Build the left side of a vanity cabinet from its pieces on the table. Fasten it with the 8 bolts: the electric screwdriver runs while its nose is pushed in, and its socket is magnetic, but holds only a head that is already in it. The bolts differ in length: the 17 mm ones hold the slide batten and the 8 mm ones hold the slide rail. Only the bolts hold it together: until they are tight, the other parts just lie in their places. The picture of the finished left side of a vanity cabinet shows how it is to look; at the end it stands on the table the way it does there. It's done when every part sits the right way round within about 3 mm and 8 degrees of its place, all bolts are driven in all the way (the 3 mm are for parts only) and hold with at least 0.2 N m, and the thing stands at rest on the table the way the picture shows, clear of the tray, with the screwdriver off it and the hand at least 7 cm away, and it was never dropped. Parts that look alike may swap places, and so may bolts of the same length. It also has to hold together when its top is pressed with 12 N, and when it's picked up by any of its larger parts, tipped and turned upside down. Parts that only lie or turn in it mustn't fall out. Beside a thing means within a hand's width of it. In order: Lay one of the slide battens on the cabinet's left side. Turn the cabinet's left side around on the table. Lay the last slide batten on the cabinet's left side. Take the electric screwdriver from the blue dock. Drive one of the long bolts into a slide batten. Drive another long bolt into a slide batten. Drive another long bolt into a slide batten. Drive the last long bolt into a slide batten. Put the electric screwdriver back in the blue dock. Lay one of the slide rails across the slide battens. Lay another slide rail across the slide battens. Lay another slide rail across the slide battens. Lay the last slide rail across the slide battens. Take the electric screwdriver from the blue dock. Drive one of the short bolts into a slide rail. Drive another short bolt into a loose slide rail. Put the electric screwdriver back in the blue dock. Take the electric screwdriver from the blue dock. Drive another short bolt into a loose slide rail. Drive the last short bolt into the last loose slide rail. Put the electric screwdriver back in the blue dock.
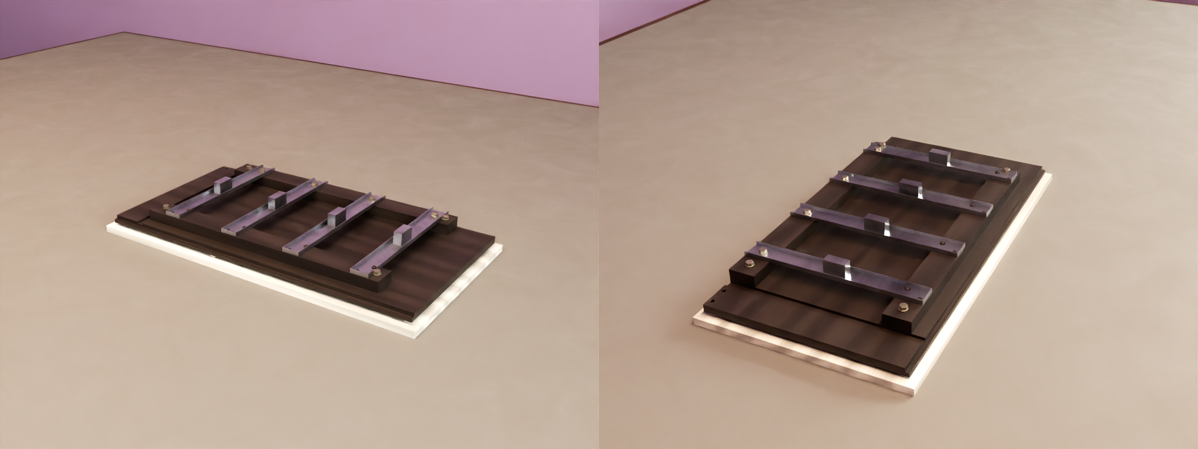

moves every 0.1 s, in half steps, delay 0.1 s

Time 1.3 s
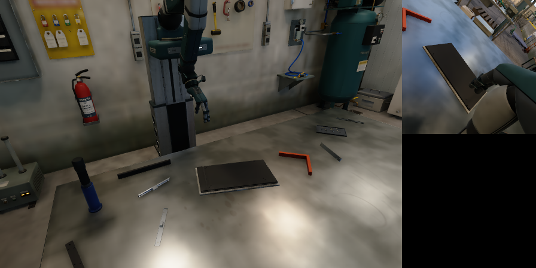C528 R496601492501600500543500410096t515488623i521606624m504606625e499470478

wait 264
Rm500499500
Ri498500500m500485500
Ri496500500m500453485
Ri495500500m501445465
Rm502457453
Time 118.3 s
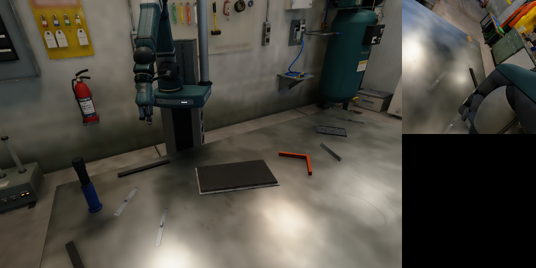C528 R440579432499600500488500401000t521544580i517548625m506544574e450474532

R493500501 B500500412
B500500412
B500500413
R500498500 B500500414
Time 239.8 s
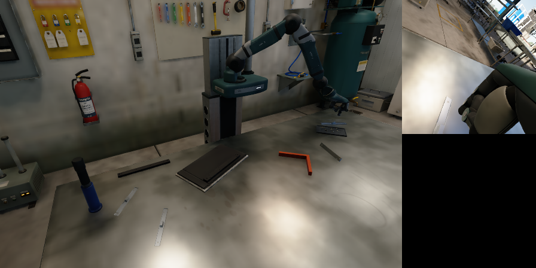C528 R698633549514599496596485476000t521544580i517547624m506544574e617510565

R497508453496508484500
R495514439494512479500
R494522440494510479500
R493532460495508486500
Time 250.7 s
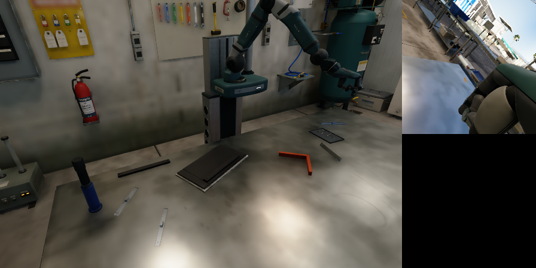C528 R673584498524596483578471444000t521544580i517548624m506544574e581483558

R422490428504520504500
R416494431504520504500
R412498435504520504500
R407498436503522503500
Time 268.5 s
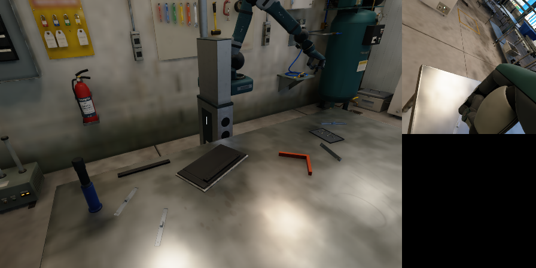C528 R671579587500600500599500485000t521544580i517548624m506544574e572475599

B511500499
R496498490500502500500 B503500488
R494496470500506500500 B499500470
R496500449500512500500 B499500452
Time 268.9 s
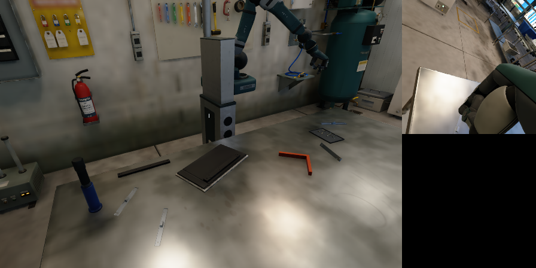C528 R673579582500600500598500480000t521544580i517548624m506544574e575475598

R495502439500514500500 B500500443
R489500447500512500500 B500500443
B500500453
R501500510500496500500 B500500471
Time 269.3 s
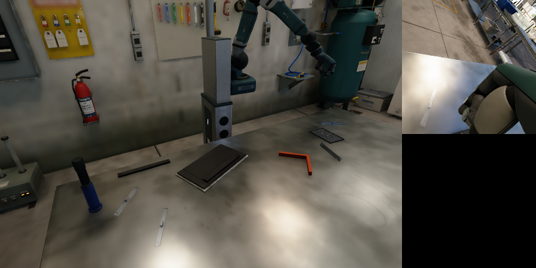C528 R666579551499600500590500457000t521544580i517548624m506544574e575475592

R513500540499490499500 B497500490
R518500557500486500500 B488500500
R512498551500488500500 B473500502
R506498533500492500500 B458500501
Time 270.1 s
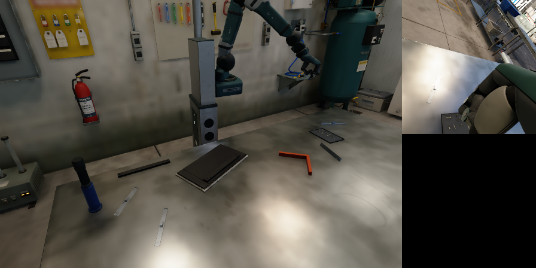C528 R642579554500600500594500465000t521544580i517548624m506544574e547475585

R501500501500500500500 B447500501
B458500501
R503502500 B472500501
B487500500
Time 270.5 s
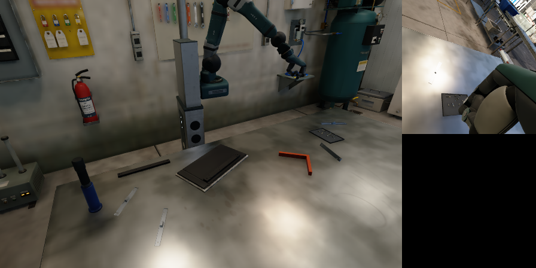C528 R624579549500600500594500466000t521544580i517548624m506544574e530475581

R503502497 B497500497
R502502490500502500500 B501500490
R496500481500504500500 B500500482
R491500473500506500500 B500500474
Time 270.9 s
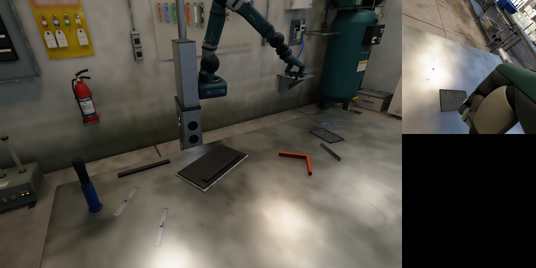C528 R622579542500600500592500461000t521544580i517548624m506544574e529475579

R490500469500508500500 B500500467
R490500469500508500500 B500500460
R488500470500506500500 B500500453
R486500470500506500500 B500500447
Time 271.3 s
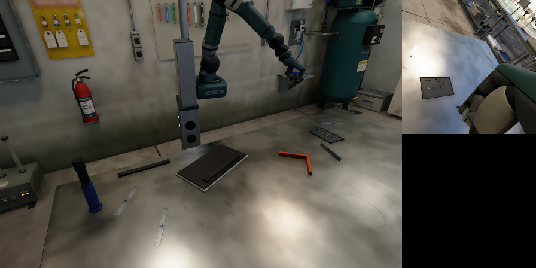C528 R613579521500600500584500445000t521544580i517548624m506544574e528475574

R485500473500506500500 B500500441
R485500475500506500500 B500500436
R484500477500506500500 B500500430
R485500478500506500500 B500500425
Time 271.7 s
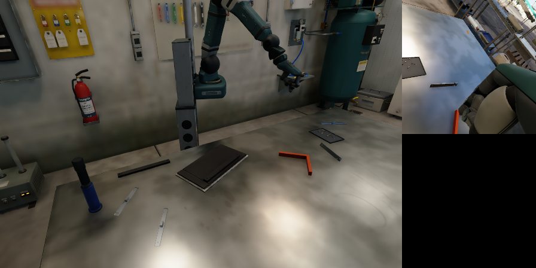C528 R596579496499600500568500427000t521544580i517548624m506544574e525475568

R485500481 B500500421
R486500485500504500500 B500500419
R486500488 B500500417
R489500491500502500500 B500500415
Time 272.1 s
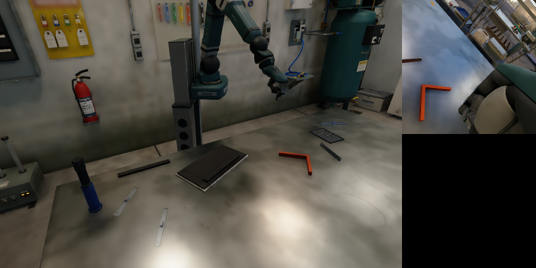C528 R573579475499600500550501413000t521544580i517548624m506544574e521475560

R490500493500502500500 B500500413
R492500494 B500500412
B500500413
R497498500 B500500414
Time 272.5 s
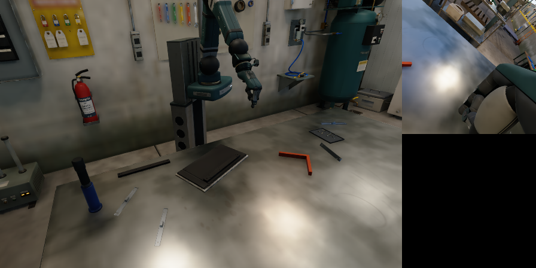C528 R537579457499600500522501402000t521544580i517548624m506544574e514475555

R501498501 B500500416
R503500503 B500500418
R507500502 B500500421
R510500502500498500500 B500500424
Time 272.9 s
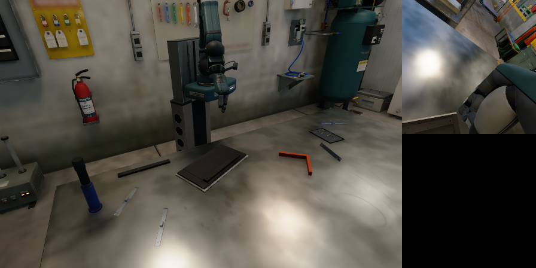C528 R508579451499600501499501400000t521544580i517548624m506544574e507475551

R513500502499496501500 B500500429
R518500502499496501500 B500500434
R521500502500496500500 B500500440
R523500501500496500500 B500500446
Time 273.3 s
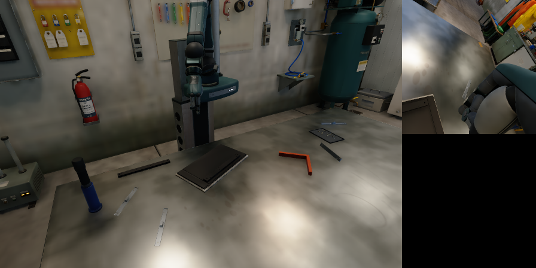C528 R486579451499600500483500401000t521544580i517548624m506544574e501475550

R524500499500494500500 B500500452
R527500497500494500500 B500500458
R528500498500494500500 B500500465
R530500497500494500500 B500500474
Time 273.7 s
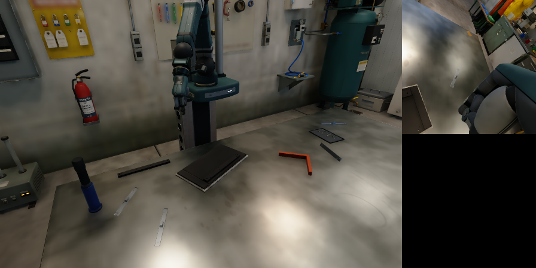C528 R476579452499600500476500403000t521544580i517548624m506544574e498475550

R534500496500492500500 B500500481
R534500496500492500500 B500500489
R534500496500494500500
R533500497500494500500
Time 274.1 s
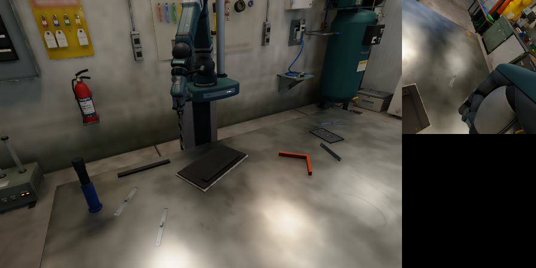C528 R479579451499600500478500402000t521544580i517548624m506544574e498475550

R526500498500496500500
R517498498500498500500
hold
R504500499500500500500
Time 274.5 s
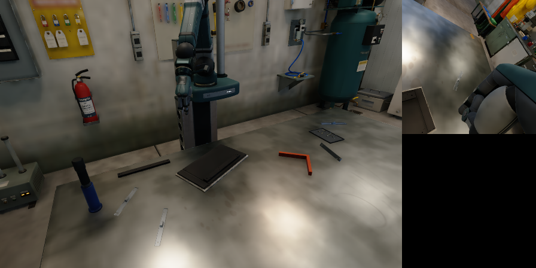C528 R482579451500600500481500402000t521544580i517548624m506544574e498475550

hold
hold
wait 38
R496514498
R490534498497502500500
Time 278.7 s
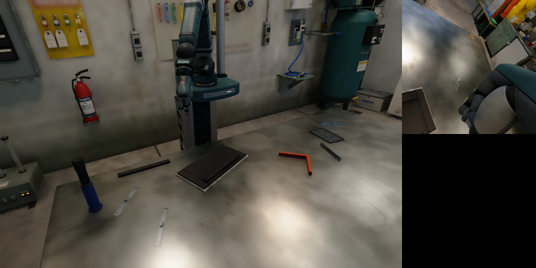C528 R482580451500600500481500402000t521544580i517548624m506544574e498475549

R482560498496504501500
R475580499494506503500
R470596498493506501500
R470602495493506501500
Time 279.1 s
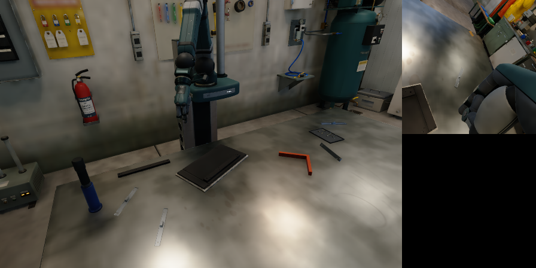C528 R478595450499600496477496403000t521544580i517548624m506544574e495478538

R472602493493506501500
R472600493491506503500
R473598495491506503500
R473598495491506503500
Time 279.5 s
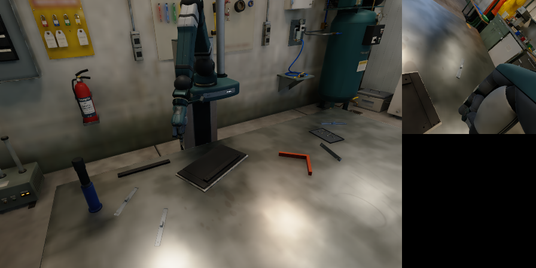C528 R473614449498600492474492404000t521544580i517548624m506544574e489489521

R475594493493506501500
R477588496494504503500
R482572498494502503500
R490556501496502501500
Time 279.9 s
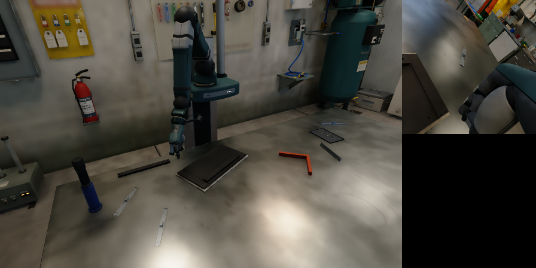C528 R468633447496599488471487405000t521544580i517548624m506544574e483502508

R496540501
R499532501
R499522501
R499512501
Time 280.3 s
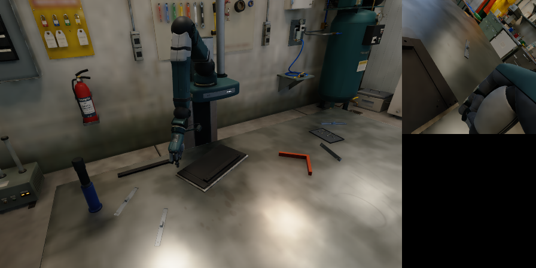C528 R467642447496599487470486406000t521544580i517548624m506544574e481508503

hold
hold
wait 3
R500502500
R500508500
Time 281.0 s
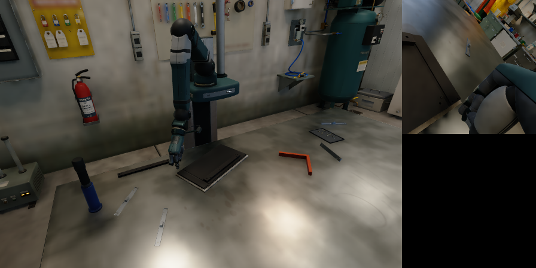C528 R467642448496599487470486406000t521544580i517548624m506544574e481509503

R500514500
R500514500
R501512499
R506506495500498500500
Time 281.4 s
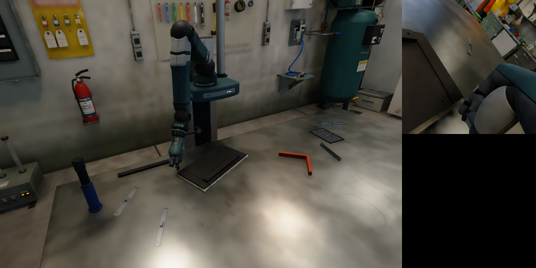C528 R467645447496599487470486406000t521544580i517548624m506544574e480511501

R510502490
R515500486500496500500
R522500480500494500500i499504502
R537500466500490500500i500501501
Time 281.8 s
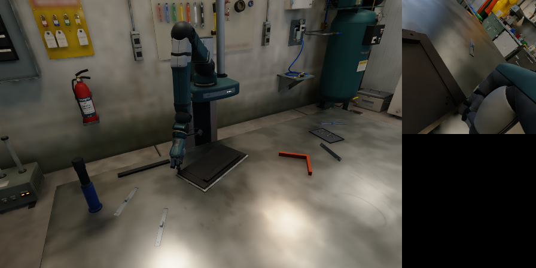C528 R469645445496599487472486405000t521544580i517547624m506544574e482511501

R550500456500488500500
R557502452500488500500
R561502454500486500500i500499500
R562504458500486500500
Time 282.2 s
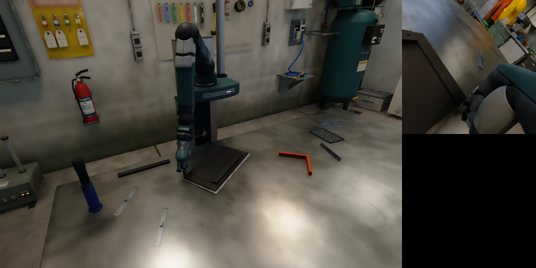C528 R479645436497599486481486403000t521544580i517548625m506544574e488513498

R564504463499488499500
R565504467499488499500
R568502470500486500500
R569500471500486500500
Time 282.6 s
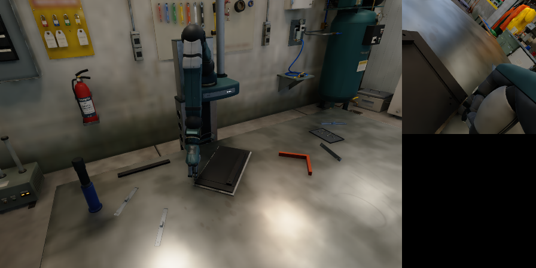C528 R490646429498599486489486402000t521544580i517547624m506544574e495515496

R569496474500486500500
R569496477500488500500
R571500480500488500500
R571502483500486500500
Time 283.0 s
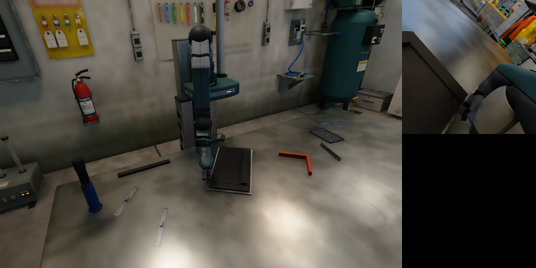C528 R504645424500599486499486401000t521544580i517547624m506544574e502516495

R571502486500486500500
R503500497500500500500
hold
hold
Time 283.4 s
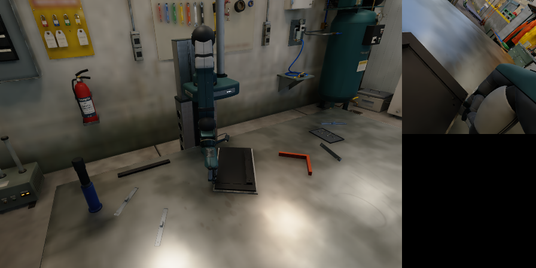C528 R506645423500599486500486401000t521544580i517547624m506544574e502516495

hold
hold
hold
Ri500502501
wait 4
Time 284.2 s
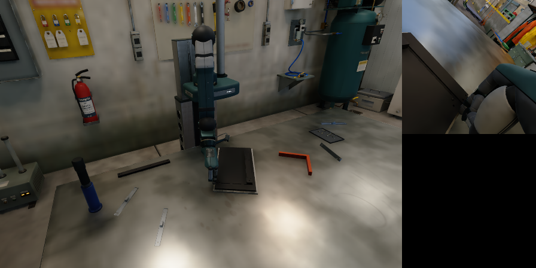C528 R506645423500599486500486401000t521544580i517548625m506544574e502516495

hold
hold
Ri499500500
hold
hold
Ri500499500
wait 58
R499498501
R497496500
R501496499500500500500
R509498497
R511500498500498500500
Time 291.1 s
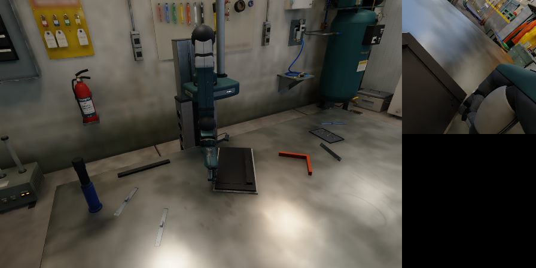C528 R506644423500599486500486401000t521544580i517548624m506544574e502516495

R514498498
R514500498500498500500
R514502498500498500500
R500498500500500500500
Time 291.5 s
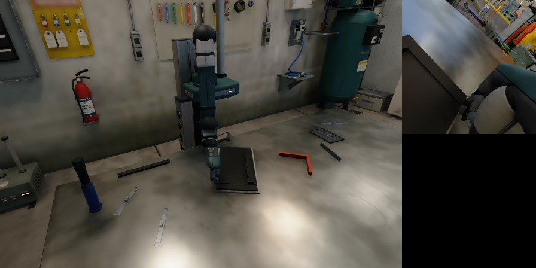C528 R509643422500599486502486401000t521544580i517548624m506544574e504515495

R497502503
hold
hold
hold
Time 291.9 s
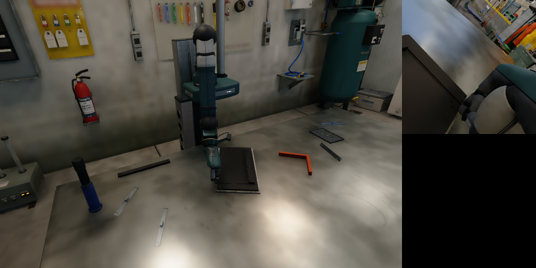C528 R508644423500599486502486401000t521544580i517548625m506544574e503515495

hold
Ri500499500
hold
R499500499
R494496497
R493484496500502500500i500501500
R494460497
R497446500
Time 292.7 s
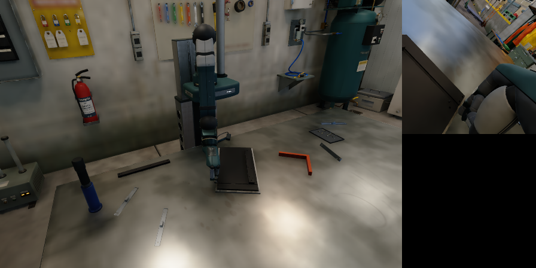C528 R507641422500599486501486401000t521544580i518546624m506544574e503513497

R500444500
R500454500i500502501
R500472500
hold
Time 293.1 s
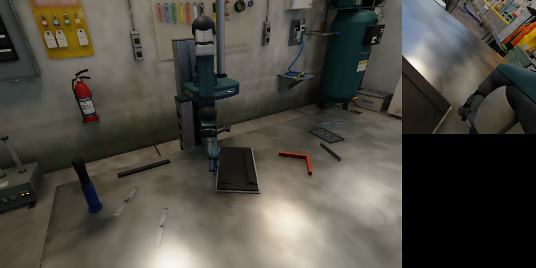C528 R507631422500599486501486401000t521544580i518546624m506544574e503506502

R500500500
hold
hold
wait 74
R497512508
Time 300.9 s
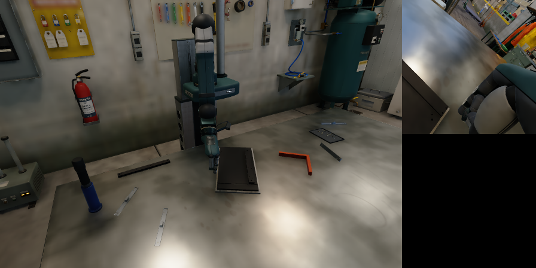C528 R507630422500599486501486401000t521544580i518547624m506544574e503506502

R492528518
R492540521
R495542518500502500500
R498540513
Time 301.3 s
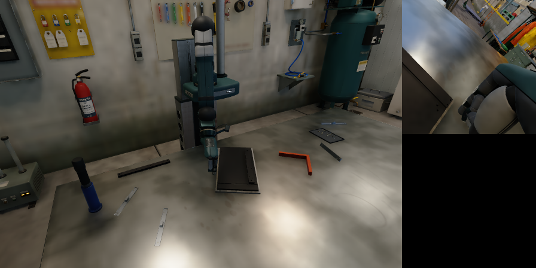C528 R506637426500599486500486401000t521544580i518547624m506544574e502509499

R500534506
R501520501
R500508500
R500500500500500500500
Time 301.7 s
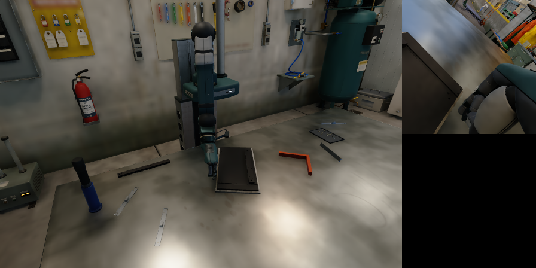C528 R506642427500599486500486401000t521544580i518547624m506544574e502513497

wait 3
R500500500
R500504500
R500510500
R500512500
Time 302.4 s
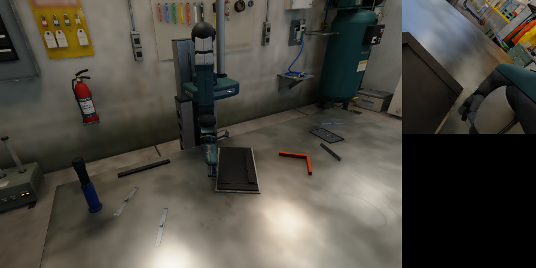C528 R506643427500599486500486401000t521544580i518547624m506544574e502514496

R500512500
R500512500
R504508499500498500500
R511502498
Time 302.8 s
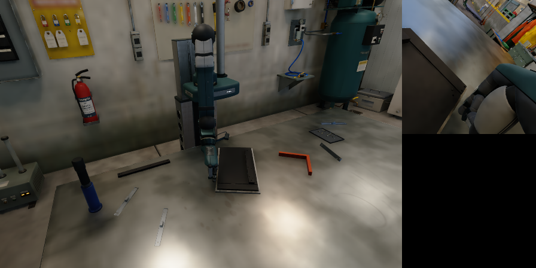C528 R506645426500599486500486401000t521544580i518547624m506544574e502515495

R513500499500498500500
R513500499500498500500
R511498498500498500500
R514498498500498500500
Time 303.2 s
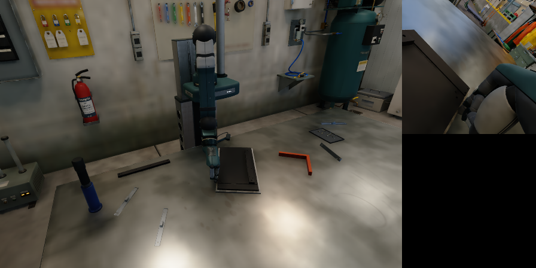C528 R509645426500599486502486401000t521544580i518548624m506544574e504515495

R514498498500496500500
R514500498
R514500498
R513500499500498500500i499501500
